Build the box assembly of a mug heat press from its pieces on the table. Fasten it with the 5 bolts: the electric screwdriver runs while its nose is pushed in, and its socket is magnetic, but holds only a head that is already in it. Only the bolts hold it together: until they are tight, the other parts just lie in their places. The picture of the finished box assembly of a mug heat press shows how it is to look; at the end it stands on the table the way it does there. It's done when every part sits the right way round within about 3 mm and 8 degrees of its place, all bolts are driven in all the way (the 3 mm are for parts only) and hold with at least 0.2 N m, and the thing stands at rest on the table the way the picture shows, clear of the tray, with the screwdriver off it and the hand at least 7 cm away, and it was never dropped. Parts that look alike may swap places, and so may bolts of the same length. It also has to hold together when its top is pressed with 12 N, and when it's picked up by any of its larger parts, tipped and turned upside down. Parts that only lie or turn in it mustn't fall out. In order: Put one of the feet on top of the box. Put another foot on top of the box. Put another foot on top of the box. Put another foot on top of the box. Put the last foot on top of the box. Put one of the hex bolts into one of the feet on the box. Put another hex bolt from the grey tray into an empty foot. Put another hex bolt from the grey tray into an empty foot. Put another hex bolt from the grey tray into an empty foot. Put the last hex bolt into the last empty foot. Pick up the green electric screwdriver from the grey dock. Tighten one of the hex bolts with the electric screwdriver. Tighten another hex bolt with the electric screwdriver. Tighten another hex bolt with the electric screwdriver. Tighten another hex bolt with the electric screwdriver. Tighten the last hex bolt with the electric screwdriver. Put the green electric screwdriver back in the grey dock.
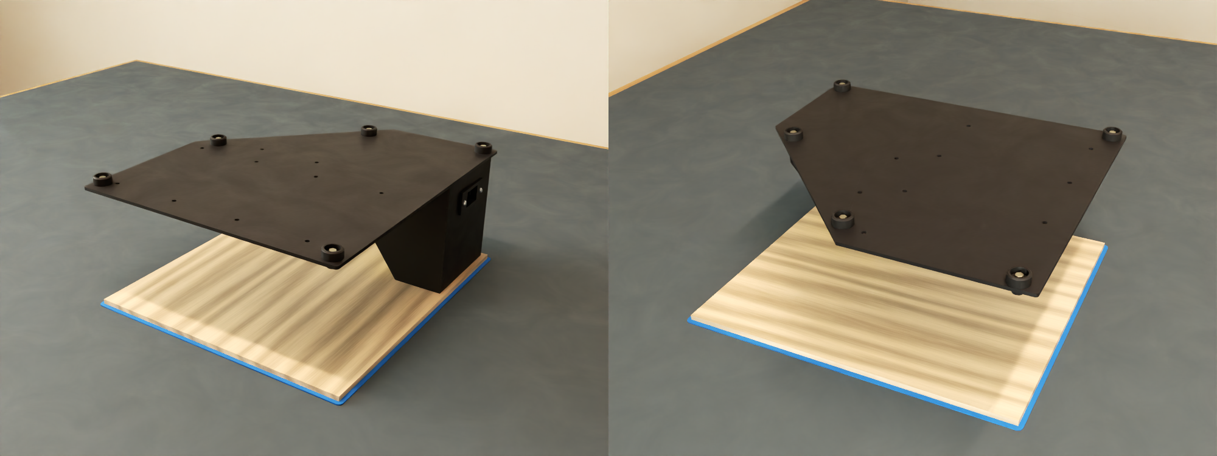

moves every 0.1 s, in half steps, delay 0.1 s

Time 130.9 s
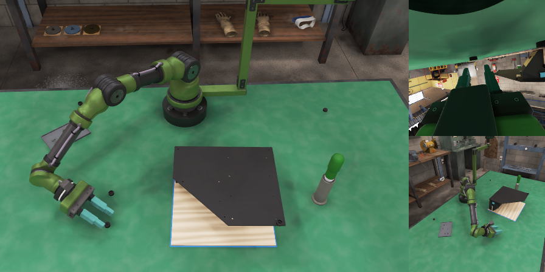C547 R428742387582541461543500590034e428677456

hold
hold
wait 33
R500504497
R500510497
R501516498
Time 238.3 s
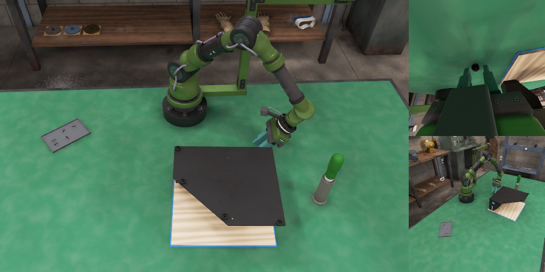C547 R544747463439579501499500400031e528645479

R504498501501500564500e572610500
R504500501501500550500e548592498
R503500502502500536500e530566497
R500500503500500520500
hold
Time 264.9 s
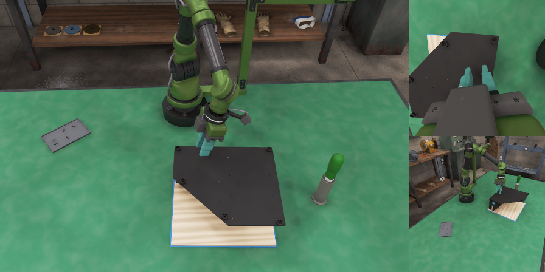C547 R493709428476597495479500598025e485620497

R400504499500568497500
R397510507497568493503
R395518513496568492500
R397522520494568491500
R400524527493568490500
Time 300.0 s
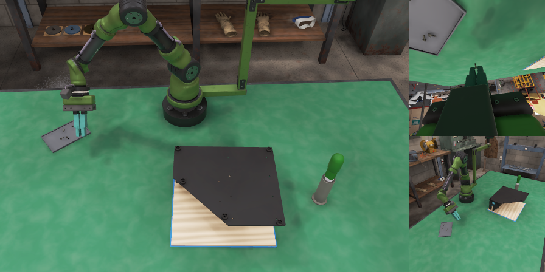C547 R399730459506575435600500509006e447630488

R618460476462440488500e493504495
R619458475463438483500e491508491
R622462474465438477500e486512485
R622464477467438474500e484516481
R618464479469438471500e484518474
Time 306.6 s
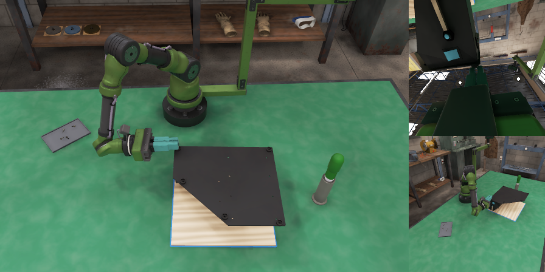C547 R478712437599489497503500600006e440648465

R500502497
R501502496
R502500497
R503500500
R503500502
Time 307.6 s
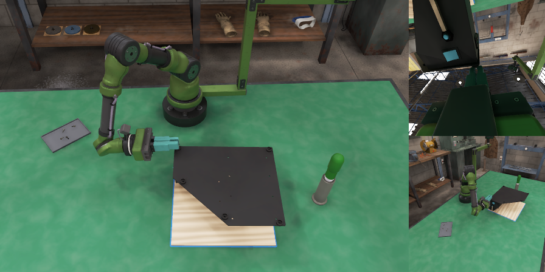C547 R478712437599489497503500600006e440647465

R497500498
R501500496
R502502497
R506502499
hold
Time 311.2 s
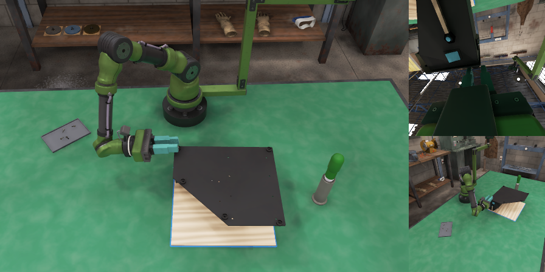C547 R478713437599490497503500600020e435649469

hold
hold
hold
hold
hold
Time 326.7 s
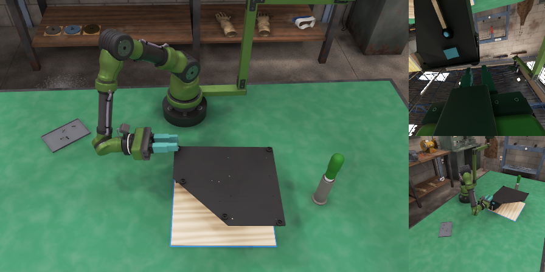C547 R477711437600491497503500600023e435647470

R445492508500498520500e514478515
R430502512500498527500
R416516518501498533500e507488510
R404528527500498537500
R404532534500498537500e497496508
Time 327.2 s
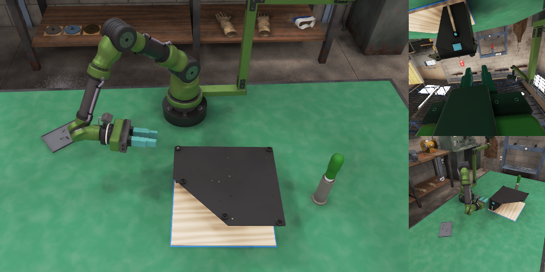C547 R459712441599515498502500600023e437642474

R405534543500498537500e500498503
R410534554500498537500
R412534560500498537500e505494503
R415536564499498539500
R419538568501496540500
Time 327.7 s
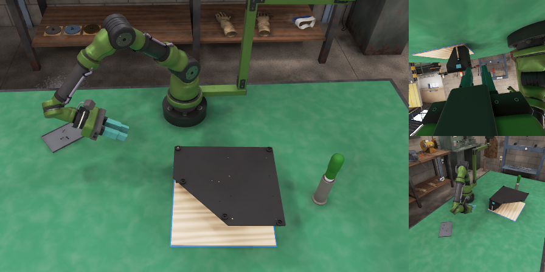C547 R434721454587549500500500600023e437641476

R419536568500496542500
R418534567500498542500
R413538563500498542500e502502494
R409542558501498543500
R407540554500498544500
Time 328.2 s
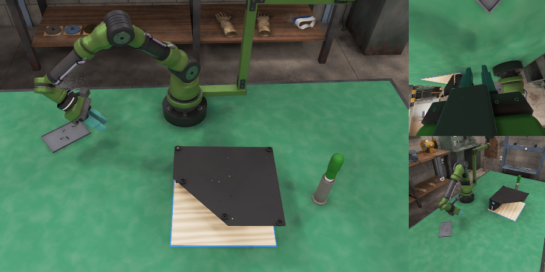C547 R410731472563578501498500600023e437640478

R407538551499498543500
R411538545499498539500e489512495
R422536537500498534500e490520480
R437532529499498529500
R455526522498498520500
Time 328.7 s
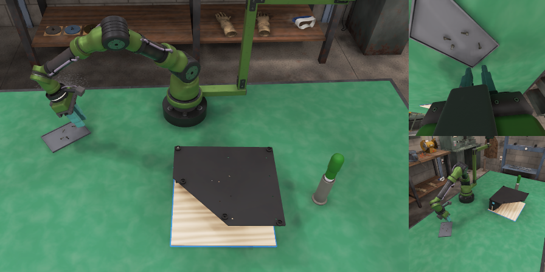C547 R387741485532595501497500600023e434643477

R475520514499500512500
R488514506501500506500
hold
hold
hold
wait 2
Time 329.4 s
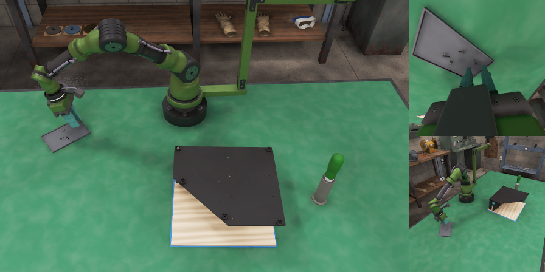C547 R382745487524597501496500600023e432645477

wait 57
R500500500500500500488
hold
hold
hold
hold
R500502500500498500500
R499504502500496500500
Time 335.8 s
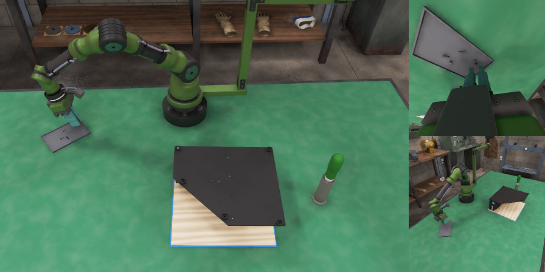C547 R382745487524597501496500600011e432645477

R499506502500494500500
R500508503500492500500e500508490
R500512503500492500500
R500514500e498514486
R500512500500498500500
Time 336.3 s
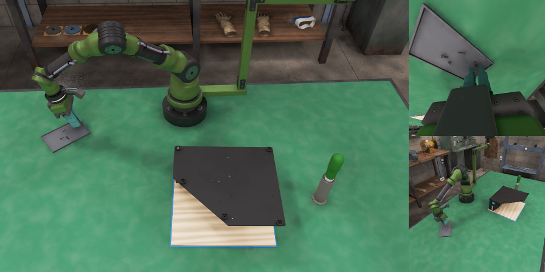C547 R382747488524597502490500600011e431647476

R500508500
hold
R502502501
hold
hold
hold
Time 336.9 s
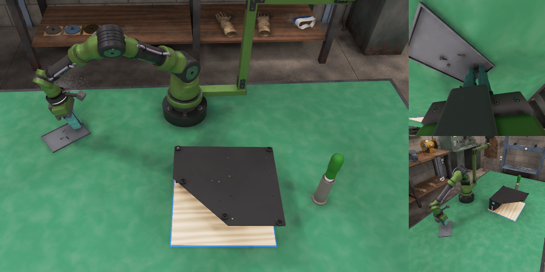C547 R382749488524597503490500599011e431648474

hold
hold
hold
hold
R500502500
hold
hold
hold
hold
hold
hold
hold
hold
hold
Re497496510
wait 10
R500502500500500500489
hold
hold
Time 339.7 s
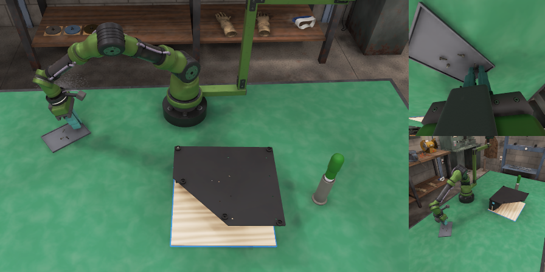C547 R382749488524597503490500599011e430647476

R498502499499498502500
hold
R500502500500500500500
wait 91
R501498498
R503490500
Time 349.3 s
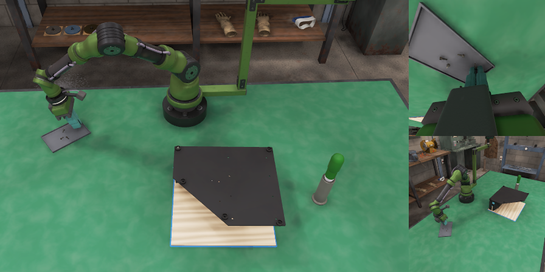C547 R382749488524597502489500599006e431647476

R509478494501494498500
R516468484501488496500
R528464471501476491500
R539462459503464490500
R554464448505452486500
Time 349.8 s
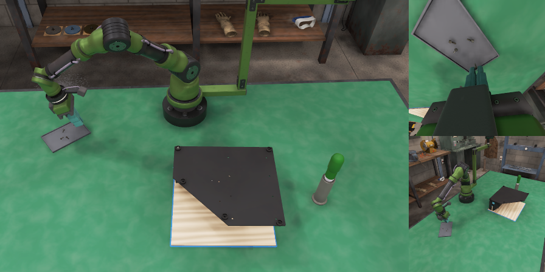C547 R387741483527596507476500597006e435643475

R568466440507444483500
R575468436511438481500
R575470436513436482500
R575470433514438483500
R575470430515438486500
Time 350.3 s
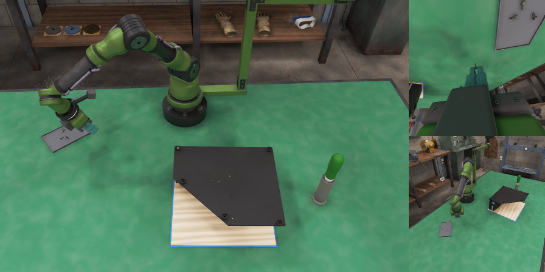C547 R406732467531590532428500570006e448638470

R572470434518436488500
R570470440519436491500
R574472442519438494500
R578474440521438495500
R579476441521436498500
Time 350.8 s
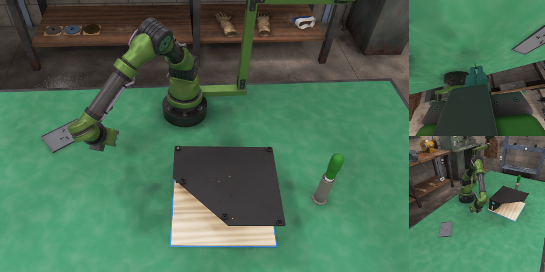C547 R426724450509579560401499516006e463636464

R577476444520436500500
R578476450520436502500
R580476457521438505500
R584474462520438507500
R587470464517436510500
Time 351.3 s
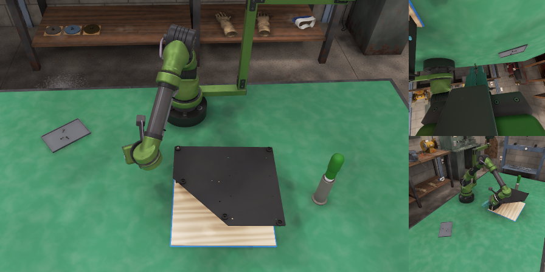C547 R448717436467566568410499457006e480637460

R589468468516436512500
R589466472517436514500
R591470479514436518500
R598476484512434518500
R603482487509434519500
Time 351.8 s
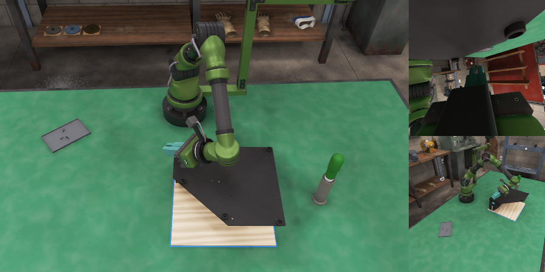C547 R473709428424550542452500413006e499636465

R604488489506436519500
R605490494503436520500
R608490501502434521500
R609490502498434520500
R608490501495436521500
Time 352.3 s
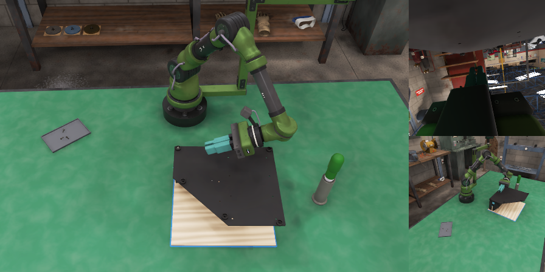C547 R502705427406532488512500401006e515636476

R607492505492436521500
R608492511490434520500e527504531
R610496515490434517500e518506516
R613502517487434515500e520512507
R609510519485436514500e524520500
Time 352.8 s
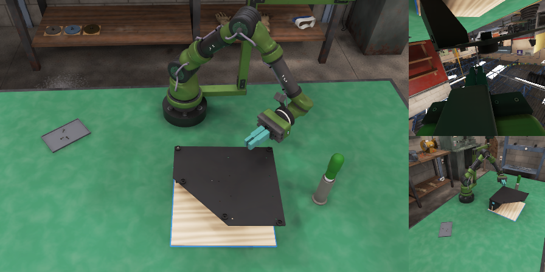C547 R532703429427512433568500427006e524638486

R599516519485442511500e526526494
R579520517487452508500e526526491
R559522513491464506500
R536518508494478505500
R518512503496490502500
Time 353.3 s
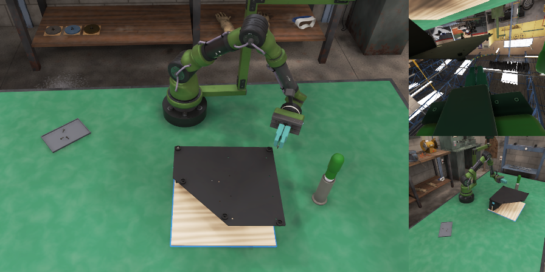C547 R554708434464498407593500464006e531644485

R506506499500496500500
R501502498500498500500
hold
hold
hold
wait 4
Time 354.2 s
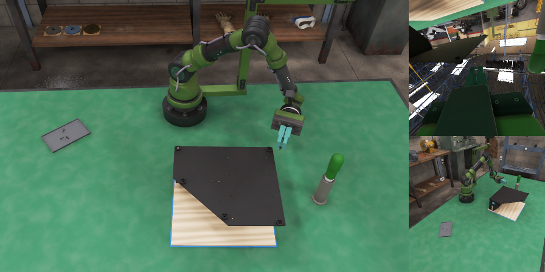C547 R555709434467497406594500467006e533645486

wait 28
R490500503
R480500508
R472500512
R469502512
R474506509
R485510504
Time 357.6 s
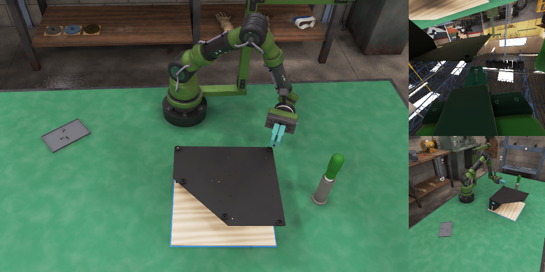C547 R550710436467497406594500467006e531643486

R493510503
R497510500
R500508500
hold
hold
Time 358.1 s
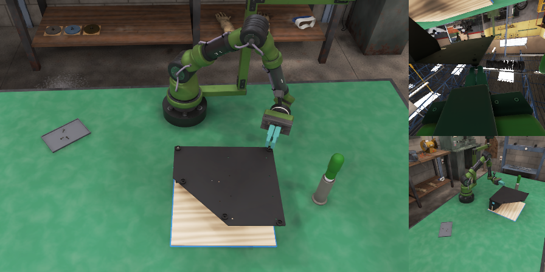C547 R548712437467497406594500467006e532645486

R503502500
hold
R500502503
hold
R497502500
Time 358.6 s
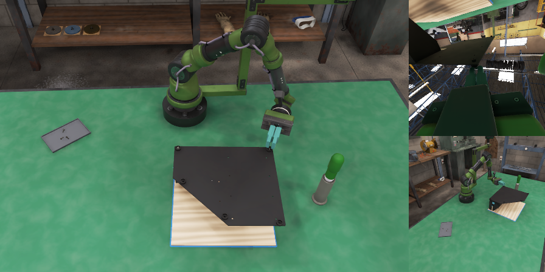C547 R548712437467497406594500467006e532645486

hold
R496502499
R497502498
R498502496
R501500496
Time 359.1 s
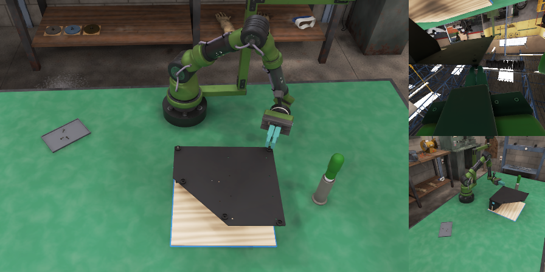C547 R548712437467497406594500467006e532645486

R504500498
R503500502
R502502504
R501502506
R498502506
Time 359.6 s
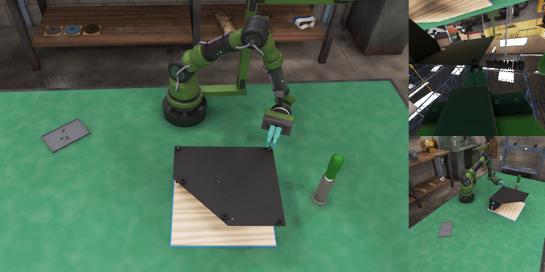C547 R548712437467497406594500467006e532645486

R496502502
R496502499
R497502498
R501500496
hold
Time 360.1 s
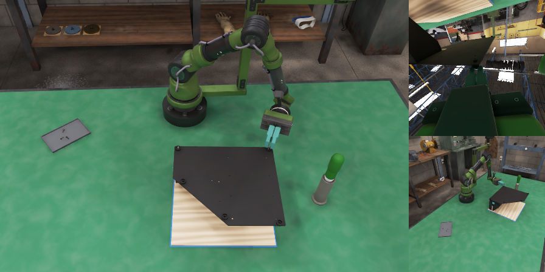C547 R548713437467497406594500467006e532645486

R503500500
hold
R502502501
R500502503
hold
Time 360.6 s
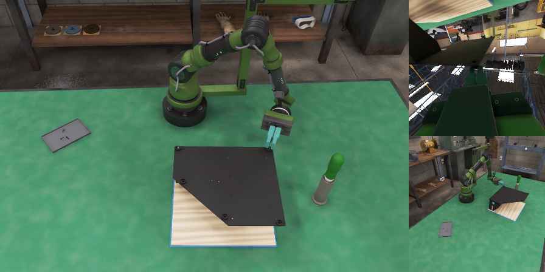C547 R548713437467497406594500467006e533645486

R499502502
R498502499
hold
hold
hold
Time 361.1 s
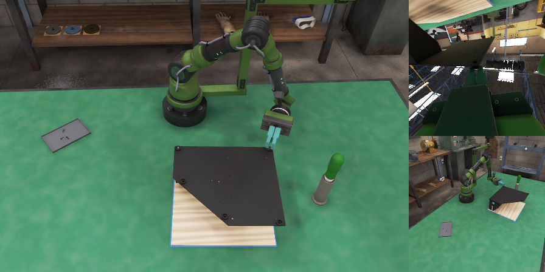C547 R548713437467497406594500467006e533645486

hold
hold
Re511494540
hold
hold
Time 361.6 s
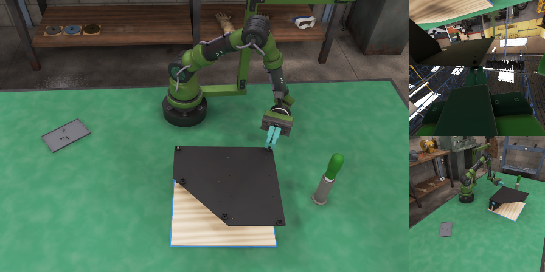C547 R548713437467497406594500467006e534645489

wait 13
R500502500500500500514
R500502500500500500505
hold
hold
R500500500
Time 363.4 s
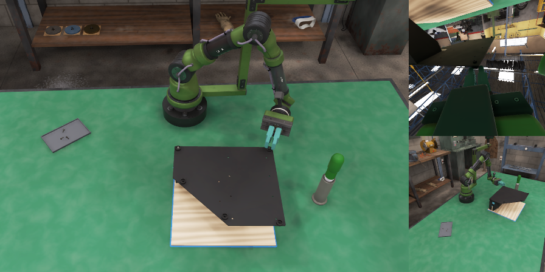C547 R548713437467497406594500467018e534645491

hold
hold
hold
hold
hold
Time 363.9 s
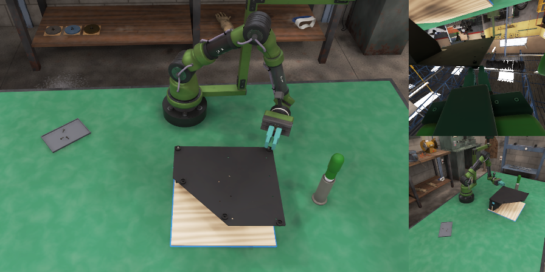C547 R548713437467497406594500467011e534645491

hold
hold
hold
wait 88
R500498500500500500512
R499492502
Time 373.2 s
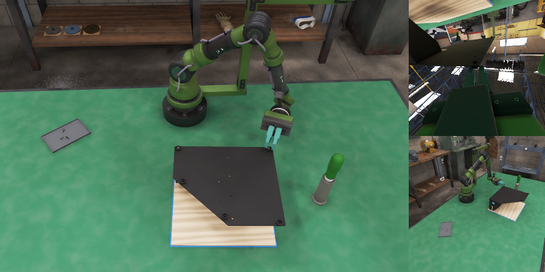C547 R548713437467497406594500467011e534645491

R494486501503500500500e483486490
R482482502507500497500
R462480502511500495500
R440482501517500493500
R422488496523500492500
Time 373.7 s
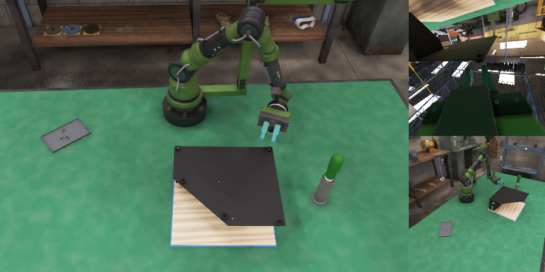C547 R544710438467502406594500467023e528639489

R410496492527500490500
R403504487530504489500
R402506482531510488500
R404502476531518488500
R405500474530528485500
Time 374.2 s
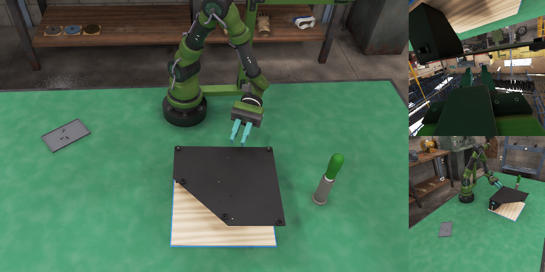C547 R519709435466528410593500464023e502624492

R403498475529538484500
R397498475528546481500
R396500480525552479500
R398504484522554479500
R401510491521554478500
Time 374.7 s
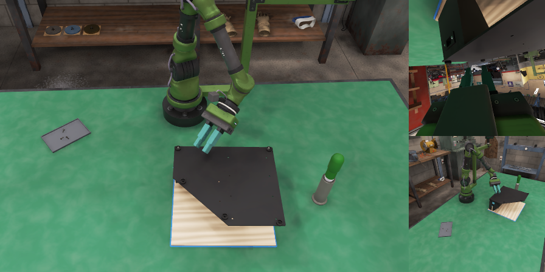C547 R492709428445557439574499432023e486619501

R400512499516552477500
R395512509514552478500
R397514517510550475500
R398518525509548474500
R399520531506548475500
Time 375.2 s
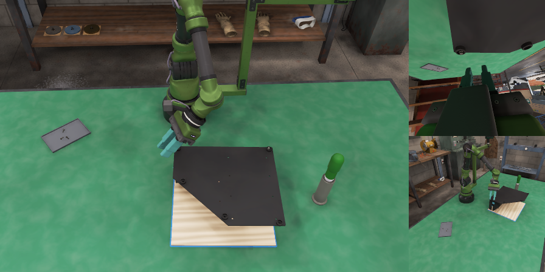C547 R464712428440577479532499405023e482619499

R404522534503550475500
R406524538501550474500
R408526542499550477500
R412528548498552482500
R417528554498552486500
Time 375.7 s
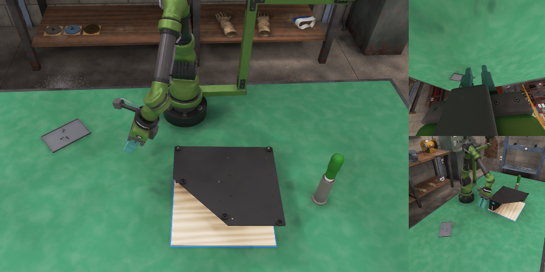C547 R437718438457590506486500401023e477620495

R419528565496554492500
R422528572498556496500
R428528574500560497500
R432528571500560500500
R428530569500560503500
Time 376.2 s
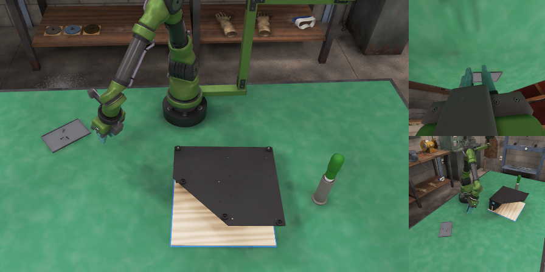C547 R415726456473594523437501422023e469622489

R425532564500560503500
R424528558500560500500
R420524553500560500500
R413522549500558500500
R411524545500554500500
